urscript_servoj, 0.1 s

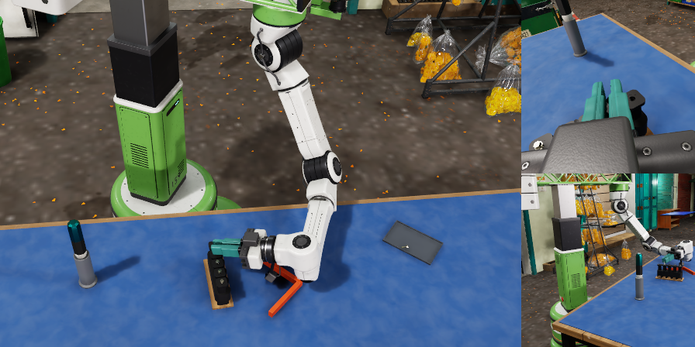R joints 19 34 69 74 -110 -87 91, 357 -466 113, -96 -16 -21, -16 99 0, 8. Torso joints 399. Base. Camera 751 -1339 1275, -23 69 -68, 93 36 5
servoj([0.3287, 0.5981, 1.2098, 1.2986, -1.9113, -1.5218, 1.5886])
rq_move(233)
set_torso([0.399])
set_base([0.000, 0.000, 0.0000])

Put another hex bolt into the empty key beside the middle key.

servoj([0.3329, 0.6003, 1.2077, 1.2929, -1.9131, -1.5220, 1.5919])
rq_move(254)
set_base([0.000, 0.000, 0.0002])
